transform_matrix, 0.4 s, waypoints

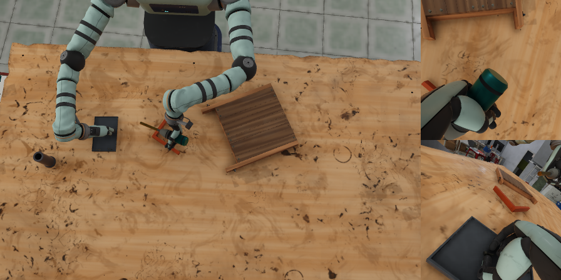R 641 -265 0, -20 1 -98, 1 100 1, 5, tips 14 27 90, 15 52 91, 6 36 63. L 733 16 152, 83 -39 -39, 30 -27 92, 0, tips 12 -44 99, 18 -40 102, 4 -31 98. Base. Camera 1037 172 1466, -25 -1 -97, -4 100 1
right matrix: -0.979 0.011 -0.205 0.641 0.009 1.000 0.010 -0.265 0.205 0.008 -0.979 0.000; gripper: 0.005; thumb: 0.014 0.027 0.090; index: 0.015 0.052 0.091; middle: 0.006 0.036 0.063
left matrix: 0.464 0.301 0.833 0.733 0.879 -0.267 -0.394 0.016 0.104 0.916 -0.388 0.152; gripper: 0.000; thumb: 0.012 -0.044 0.099; index: 0.018 -0.040 0.102; middle: 0.004 -0.031 0.098
base: 0.000 0.000 0.000

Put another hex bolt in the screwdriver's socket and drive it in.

right matrix: -0.977 0.003 -0.213 0.640 0.001 1.000 0.008 -0.265 0.213 0.007 -0.977 -0.001; gripper: 0.000; thumb: 0.014 0.031 0.091; index: 0.015 0.045 0.092; middle: 0.005 0.036 0.062
left matrix: 0.465 0.304 0.831 0.732 0.879 -0.268 -0.394 0.016 0.103 0.914 -0.392 0.153; thumb: 0.020 -0.056 0.093; index: 0.017 -0.030 0.097; middle: 0.004 -0.029 0.097
base: 0.001 -0.001 0.000
